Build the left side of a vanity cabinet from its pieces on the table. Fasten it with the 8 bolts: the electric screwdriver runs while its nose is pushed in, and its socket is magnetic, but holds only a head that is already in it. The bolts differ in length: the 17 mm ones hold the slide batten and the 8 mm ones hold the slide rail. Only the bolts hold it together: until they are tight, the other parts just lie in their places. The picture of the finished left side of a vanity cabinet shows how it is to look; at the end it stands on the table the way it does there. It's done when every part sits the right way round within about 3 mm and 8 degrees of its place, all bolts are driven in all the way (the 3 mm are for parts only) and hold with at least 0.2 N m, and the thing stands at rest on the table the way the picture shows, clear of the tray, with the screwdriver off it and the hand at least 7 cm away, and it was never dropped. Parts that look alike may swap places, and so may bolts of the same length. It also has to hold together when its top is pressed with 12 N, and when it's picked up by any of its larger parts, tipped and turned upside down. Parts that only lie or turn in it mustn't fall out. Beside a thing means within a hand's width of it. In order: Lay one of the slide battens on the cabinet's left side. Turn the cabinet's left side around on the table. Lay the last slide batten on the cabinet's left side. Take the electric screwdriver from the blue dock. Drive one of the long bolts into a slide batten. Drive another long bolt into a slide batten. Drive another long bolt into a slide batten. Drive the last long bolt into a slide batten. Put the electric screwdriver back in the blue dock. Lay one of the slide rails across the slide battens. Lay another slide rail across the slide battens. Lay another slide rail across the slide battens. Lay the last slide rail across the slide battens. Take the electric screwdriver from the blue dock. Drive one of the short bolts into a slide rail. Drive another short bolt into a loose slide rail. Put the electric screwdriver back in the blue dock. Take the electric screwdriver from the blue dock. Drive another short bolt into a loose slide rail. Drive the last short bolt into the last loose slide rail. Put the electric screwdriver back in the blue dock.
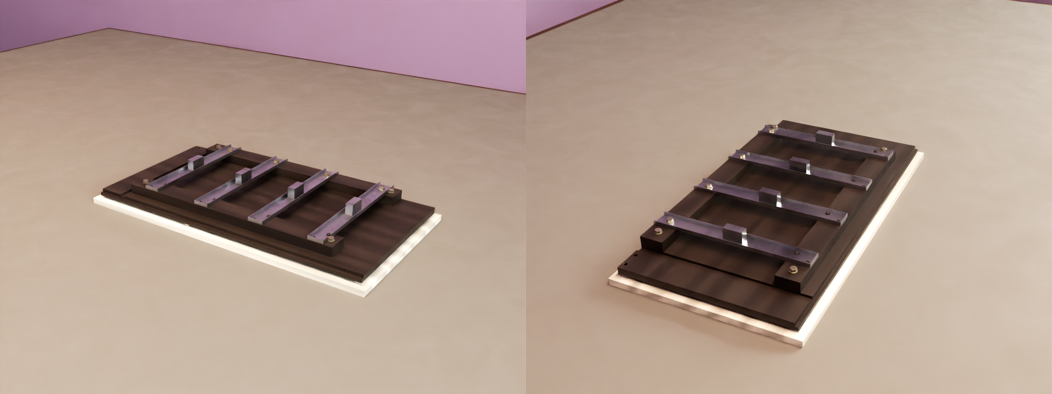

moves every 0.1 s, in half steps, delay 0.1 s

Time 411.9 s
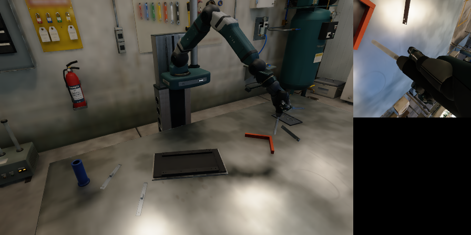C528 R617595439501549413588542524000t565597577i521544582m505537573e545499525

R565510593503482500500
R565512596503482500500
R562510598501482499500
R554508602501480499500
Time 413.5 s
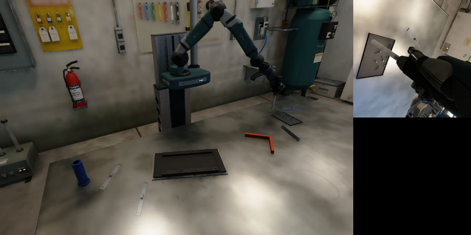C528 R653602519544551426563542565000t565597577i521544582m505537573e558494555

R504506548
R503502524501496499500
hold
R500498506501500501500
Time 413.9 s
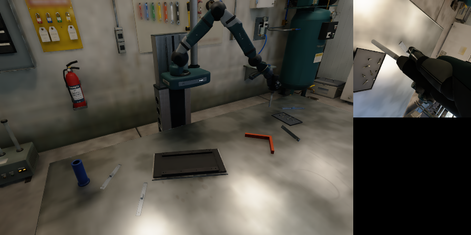C528 R654603527548550428560542569000t565597577i521544582m505537573e558494557

hold
hold
hold
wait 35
R506504495
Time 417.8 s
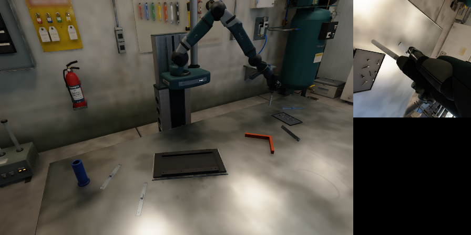C528 R654603528547551428560542569000t565597577i521544582m505537573e558494557

R513514485501502501500
R523524478501504501500
R529530473503504500500
R526528475501504499500i500498493
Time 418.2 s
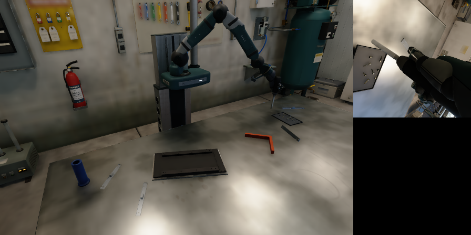C528 R658608523545552427561542567000t565597577i521544582m505537573e563499555

R519522482
R509510492
R504502499501500501500
hold
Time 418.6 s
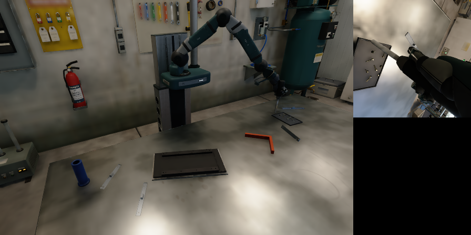C528 R661611520544552427562542567000t565597577i521543582m505537573e566503553

hold
hold
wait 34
R504498496
R513498485500502500500
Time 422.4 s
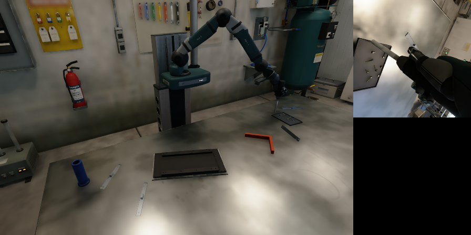C528 R661611520544552427562542567000t565597577i521543582m505537573e566503553

R519502479501504499500
R516508485
R510512493
R504514499
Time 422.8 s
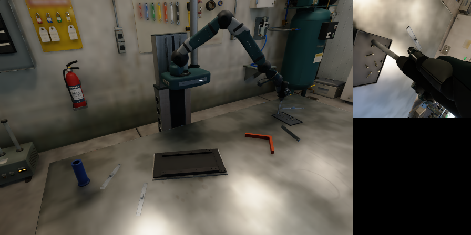C528 R665613516543552426563541565000t565597577i521543582m505537573e568506551

R503510500
R501506501
R501504501
R499506501
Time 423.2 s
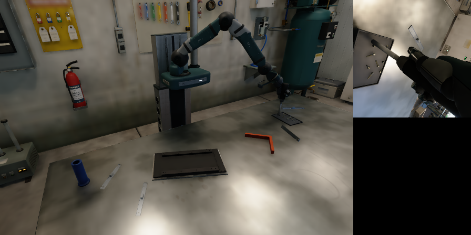C528 R665614516543551426564541565000t565597578i521543582m505537573e569508551

Ri501498493
hold
hold
R499504499i500498492
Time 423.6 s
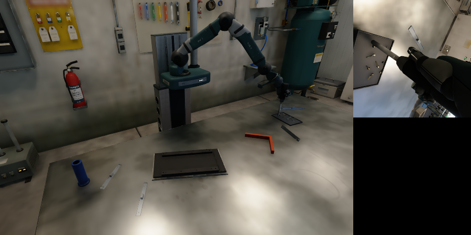C528 R665615516543552426564541565000t565596578i522542582m505536573e569508551

hold
hold
Rm500502491
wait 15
R499502499
R500490494500500500500
R503482492
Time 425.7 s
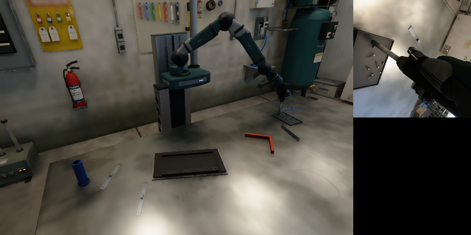C528 R665614516543552426563541565000t565596578i521542581m506536573e569508551

R508486488500502500500
R509498489
R506506495
R503506500
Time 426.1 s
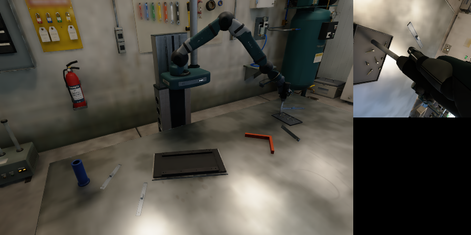C528 R667613514542552425564541565000t565596578i521542581m506536573e569508550

R501502499
R500502494
R502502493
R502502493500502500500
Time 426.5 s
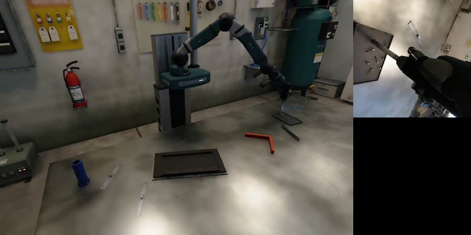C528 R667613513542552425564541565000t565597578i521542581m506536573e569509550

R500502492
hold
R497500494499500499500
R499496496
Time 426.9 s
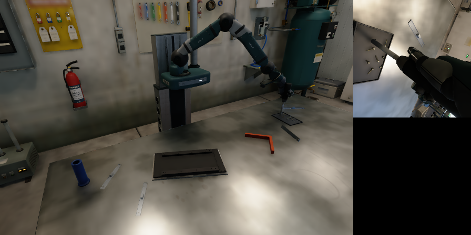C528 R667613513541553425565541564000t565597578i521542581m506536573e569509550

R499488496
R497482500
R487484512500498500500
R479494525500496500500
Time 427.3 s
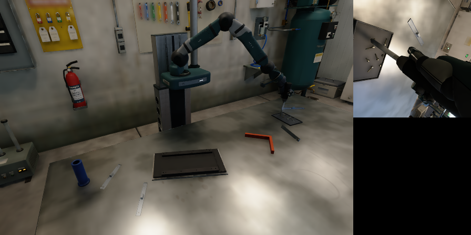C528 R667611513541552425565541564000t565596578i521542581m506536573e568507550

R475500529
R479500525500498500500
R488500514500498500500
R497500506
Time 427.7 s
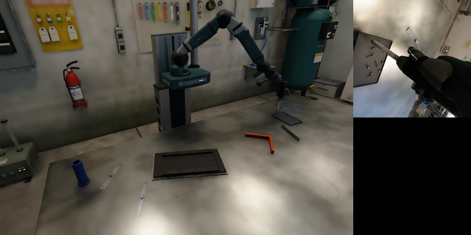C528 R662611518543552426563541566000t565596578i521542581m506536573e566504552

R500500503
hold
hold
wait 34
R513498505
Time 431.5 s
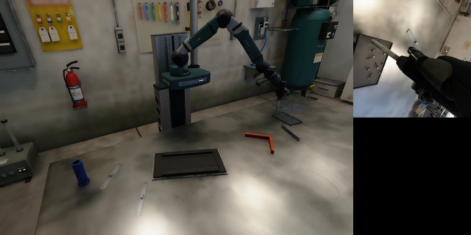C528 R662612518544551426563541566000t565596578i521542581m506536573e566504552

R535494511501498501500
R548494513500496500500
R543500514501496499500
R528500512
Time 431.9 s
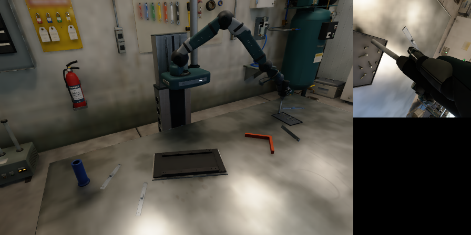C528 R669611519545551427562541567000t565596578i521542581m506536573e570508553

hold
hold
R500498503
hold
